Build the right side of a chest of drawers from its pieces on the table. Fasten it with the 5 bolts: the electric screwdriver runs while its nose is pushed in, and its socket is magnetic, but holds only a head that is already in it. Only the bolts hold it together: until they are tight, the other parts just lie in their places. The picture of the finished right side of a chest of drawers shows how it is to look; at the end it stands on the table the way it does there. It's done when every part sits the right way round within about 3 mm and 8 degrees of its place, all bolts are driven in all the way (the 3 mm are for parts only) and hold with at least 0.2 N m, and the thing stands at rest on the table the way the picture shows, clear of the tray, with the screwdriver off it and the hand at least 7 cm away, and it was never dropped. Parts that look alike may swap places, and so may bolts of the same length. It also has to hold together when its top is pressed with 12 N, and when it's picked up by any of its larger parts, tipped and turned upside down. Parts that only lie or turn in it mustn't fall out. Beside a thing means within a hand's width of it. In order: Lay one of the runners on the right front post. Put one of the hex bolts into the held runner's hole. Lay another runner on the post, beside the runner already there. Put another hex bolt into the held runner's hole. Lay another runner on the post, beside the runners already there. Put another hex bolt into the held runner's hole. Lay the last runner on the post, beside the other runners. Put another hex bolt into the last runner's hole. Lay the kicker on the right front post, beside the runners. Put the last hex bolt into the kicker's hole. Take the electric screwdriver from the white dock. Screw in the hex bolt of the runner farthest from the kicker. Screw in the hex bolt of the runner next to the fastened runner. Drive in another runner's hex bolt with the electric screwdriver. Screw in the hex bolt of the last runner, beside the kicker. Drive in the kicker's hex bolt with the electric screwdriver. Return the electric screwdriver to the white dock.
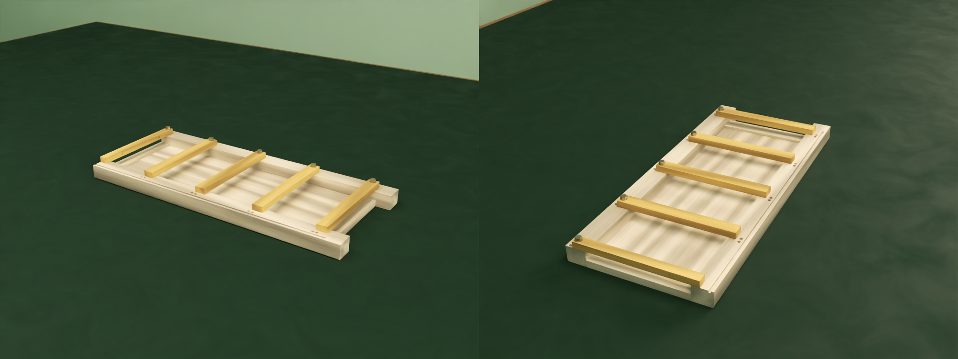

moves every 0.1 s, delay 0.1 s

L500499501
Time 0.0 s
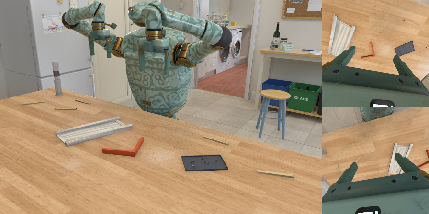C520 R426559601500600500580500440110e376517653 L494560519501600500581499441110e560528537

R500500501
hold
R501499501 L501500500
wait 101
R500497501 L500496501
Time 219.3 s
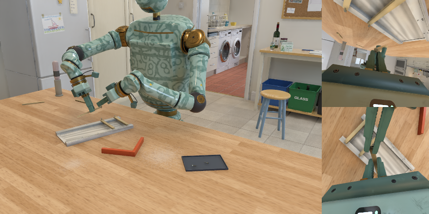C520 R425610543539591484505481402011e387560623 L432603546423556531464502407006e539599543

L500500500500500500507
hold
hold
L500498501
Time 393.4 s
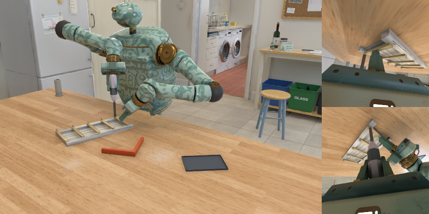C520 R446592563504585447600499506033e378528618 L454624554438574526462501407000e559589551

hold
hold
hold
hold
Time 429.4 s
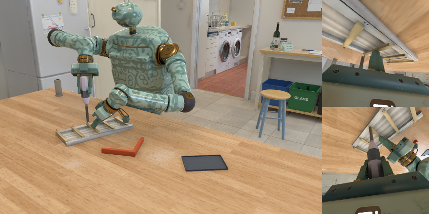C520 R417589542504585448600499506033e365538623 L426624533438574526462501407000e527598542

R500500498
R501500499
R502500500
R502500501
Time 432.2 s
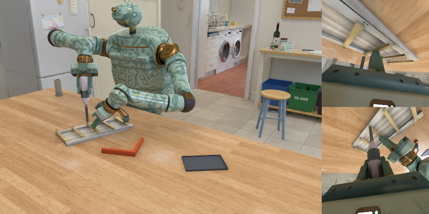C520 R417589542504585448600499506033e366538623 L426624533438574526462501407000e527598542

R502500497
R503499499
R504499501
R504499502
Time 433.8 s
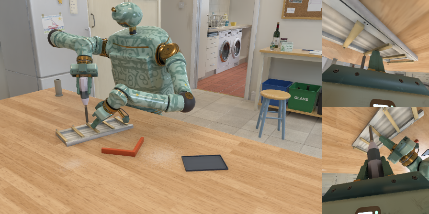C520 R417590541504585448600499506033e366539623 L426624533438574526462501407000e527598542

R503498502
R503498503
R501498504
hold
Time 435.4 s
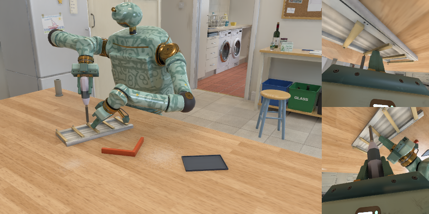C520 R418589542503585448600500506033e366538623 L426624533438574526462501407000e527598542

R499499501
hold
R499499500
hold
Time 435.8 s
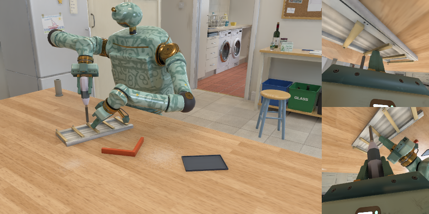C520 R418589542503585447600500506033e366538623 L426624533438574526462501407000e527598542

R501498500
hold
hold
hold
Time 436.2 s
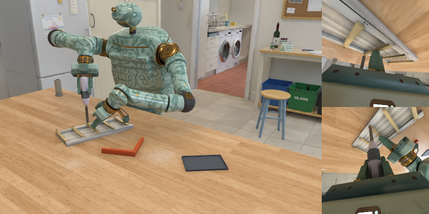C520 R418589542503585448600500506033e366538623 L426624533438574526462501407000e527598542

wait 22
R500499501
hold
R500500500
hold
R501500501
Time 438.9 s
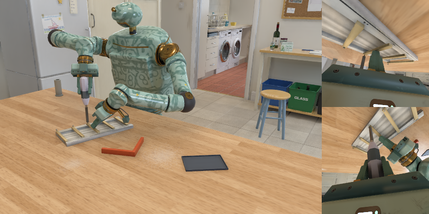C520 R418590542503585448600500506033e366539623 L426624533438574526462501407000e527598542

hold
hold
hold
hold
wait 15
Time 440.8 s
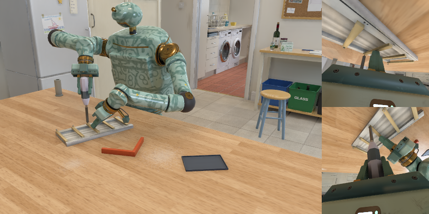C520 R418590542503585448600500506033e366539623 L426624533438574526462501407000e527598542

R500501500
R500502500
R500503501
R500503501
R500503500
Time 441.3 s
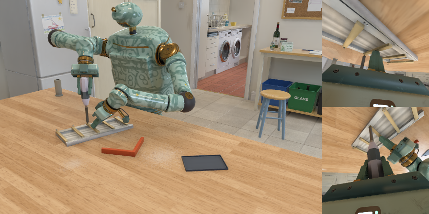C520 R418590542503585447600500506033e366539623 L426624533438574526462501407000e527598542

R500504500
hold
hold
R500503500
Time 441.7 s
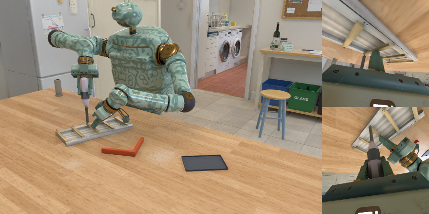C520 R418590542503585447600500506033e366539623 L426624533438574525462500407000e527598542

R500504500
hold
hold
R500504500
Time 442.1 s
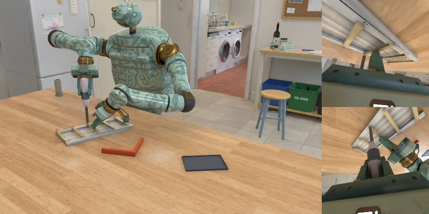C520 R418591542503585448600500506033e366539623 L426624533438574525462500407000e527598542

hold
hold
R501504501
hold
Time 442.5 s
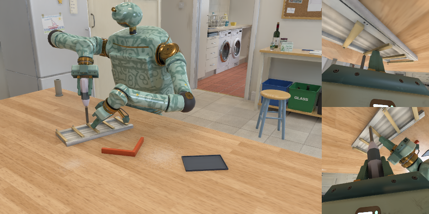C520 R418591542503585448600500506033e366539623 L426624533438574525462500407000e527598542

hold
R500503500
R499504500
hold
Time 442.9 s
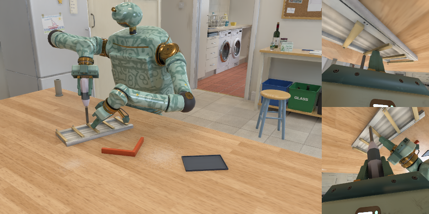C520 R418591542503585447600500506033e366539623 L426624533438574525462500407000e527598542

R500504500
hold
R501504500
hold
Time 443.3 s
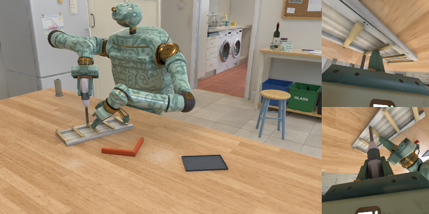C520 R418591542503585448600500506033e366540623 L426624533438574525462500407000e527598542

hold
R500504501
hold
hold
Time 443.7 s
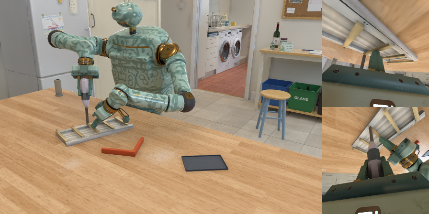C520 R418591542503585447600500506033e366540623 L426624533438574525462500407000e527598542

R500504500
hold
hold
R500504500
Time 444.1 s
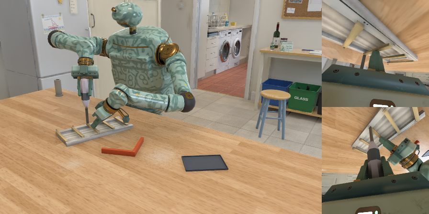C520 R418592542503585447600500506033e366540623 L426624533438574525462500407000e527598542

hold
hold
R500504500
hold
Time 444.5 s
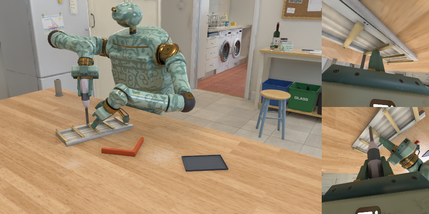C520 R418592542503585447600500506033e366540622 L426624533438574525462500407000e527598542

hold
hold
hold
R500504500
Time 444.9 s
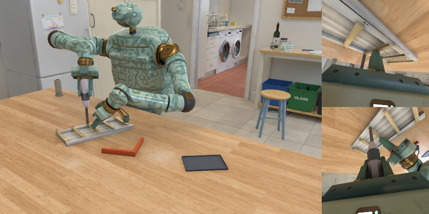C520 R418592542504585447600500507033e366540623 L426624533438574525462500407000e527598542

hold
Re497523497
hold
hold
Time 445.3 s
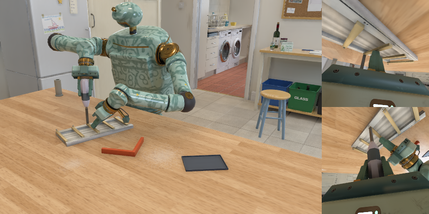C520 R418592542503585448600501506033e365543622 L426624533438574525462500407000e527598542

hold
hold
hold
hold
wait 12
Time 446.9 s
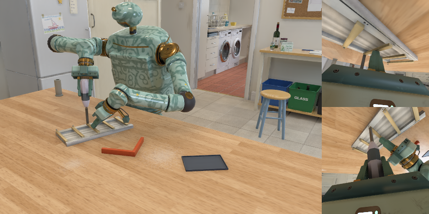C520 R418592542503585448600500506033e365545622 L426624533438574525462500407000e527598542

hold
hold
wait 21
R500503500
R500501500
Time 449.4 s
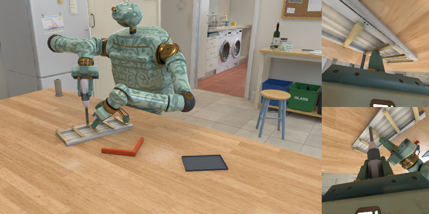C520 R418592542503585448600500506033e365545622 L426624533438574525462500407000e527598542

R500498500
R500496500
R500495500
R500493501
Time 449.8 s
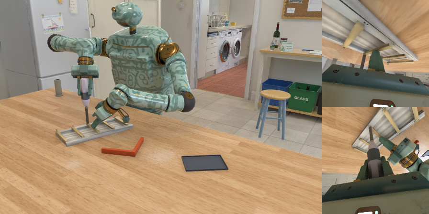C520 R418591542503585448600500506033e365545622 L426624533438574526462501407000e527598542

R500491501
R500493501
R500496500 L500500501
R499496499 L500498501
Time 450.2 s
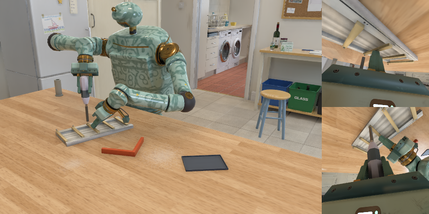C520 R418588542503585448600500506033e365543622 L426624533438574526462501407000e527598542

R496494496 L498494500
R492493493 L496490497
R487494489 L491489493
R483495485 L486489489
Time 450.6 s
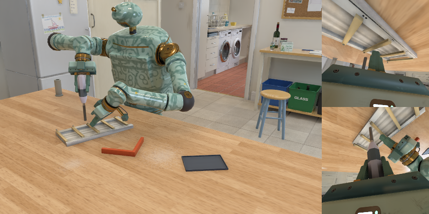C520 R415586539503586448600500506033e365543622 L425621532438575526462501407000e526597541

R482496483 L482493487
R482497483 L480496485
R484499486 L481498486
R488500490 L485499489
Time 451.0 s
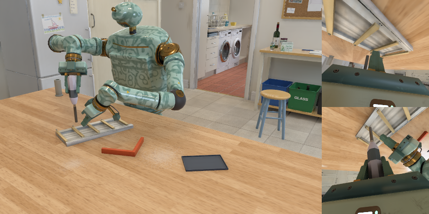C520 R407586531503586449600499506033e366545621 L417619525439575526462501407000e516594539

R493500494 L490500492
R496499497 L494500495
hold
L500500500
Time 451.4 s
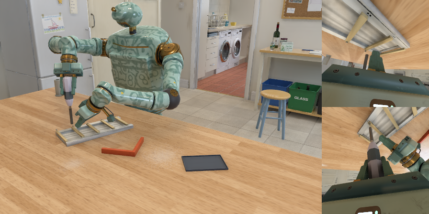C520 R404586529503585448600500506033e367547620 L412619522439575526462501407000e510593539

hold
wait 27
R501499501 L500501500
R501500501 L500504500
R501501502 L500508501
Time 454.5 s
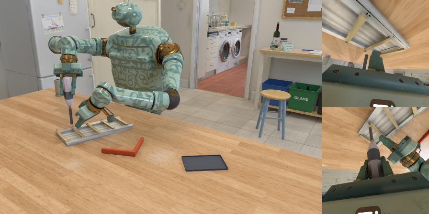C520 R404586529503585448600500506033e367547620 L412620522438575526462501407000e510594539

R500501503 L500509501
R500501504500500499500 L500508501
R501502504 L499506501
R501501503 L499503501
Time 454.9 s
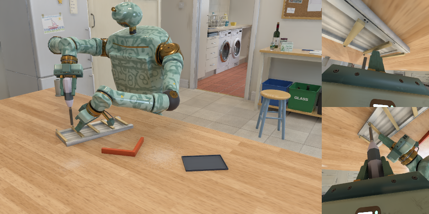C520 R404588529504585448600499506033e366547621 L412624522438574526462501407000e510595540

R501501502 L500502500
hold
R500501501
R500501501
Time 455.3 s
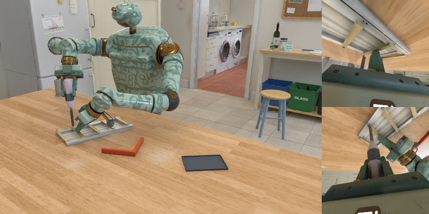C520 R404589530504585448600499506033e365548621 L412624522438574526462501407000e509596540

R500501501
R500501500
hold
hold
hold
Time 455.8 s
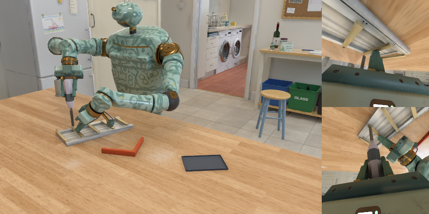C520 R404589530504585448600499506033e365548621 L412624522438574526462501407000e509596540

hold
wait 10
R501501501
R503500502
R502500503
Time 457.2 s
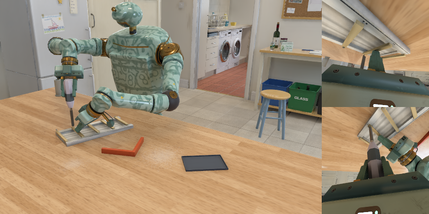C520 R404589530504585448600499506033e365548621 L412624522438574526462501407000e509596540

R501501503
R499501503
R498500503
R497500501
